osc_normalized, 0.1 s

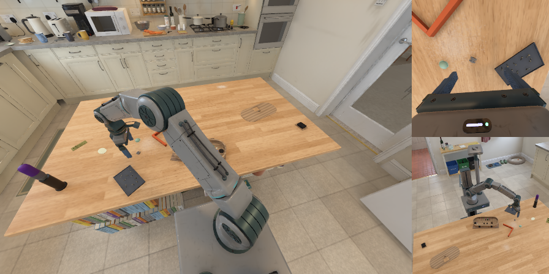R 531 402 99, 0 0 -100, -100 -1 0, 110. Base. Head -15 49. Camera -1 130 679, 64 -17 -75, -26 -97 0

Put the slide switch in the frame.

[0.040, -0.011, -0.025, -0.005, -0.012, -0.149, -1.00, 0.000, 0.000, 0.000, 0.000, 0.000]
